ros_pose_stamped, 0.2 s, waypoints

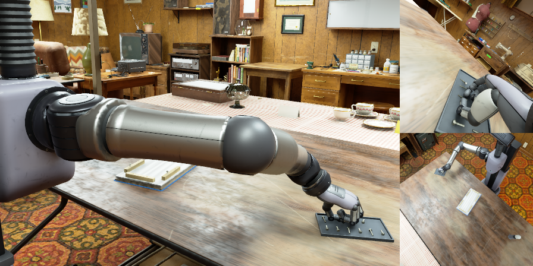R 523 -482 3, 27 -4 -96, 28 -95 11, 0, tips 14 30 91, 15 49 92, 5 36 62, -8 34 55. Base. Camera -301 -706 438, 76 59 -27, 62 -79 1
pose: {position: {x: 0.5227, y: -0.4823, z: 0.0028}, orientation: {x: 0.980, y: 0.147, z: 0.132, w: 0.039}}
gripper: {position: 0.0000}
thumb: {thumb_x: 0.0143, thumb_y: 0.0300, thumb_z: 0.0906}
index: {index_x: 0.0153, index_y: 0.0487, index_z: 0.0916}
middle: {middle_x: 0.0053, middle_y: 0.0363, middle_z: 0.0619}
ring: {ring_x: -0.0081, ring_y: 0.0338, ring_z: 0.0552}
base: {forward: 0.0000, left: 0.0000, turn_left: 0.000}

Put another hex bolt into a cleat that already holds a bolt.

pose: {position: {x: 0.5230, y: -0.4817, z: -0.0005}, orientation: {x: 0.980, y: 0.146, z: 0.132, w: 0.040}}
thumb: {thumb_x: 0.0141, thumb_y: 0.0300, thumb_z: 0.0905}
index: {index_x: 0.0152, index_y: 0.0489, index_z: 0.0917}
middle: {middle_x: 0.0053, middle_y: 0.0363, middle_z: 0.0620}
ring: {ring_x: -0.0081, ring_y: 0.0338, ring_z: 0.0553}
base: {forward: 0.0000, left: 0.0002, turn_left: 0.000}
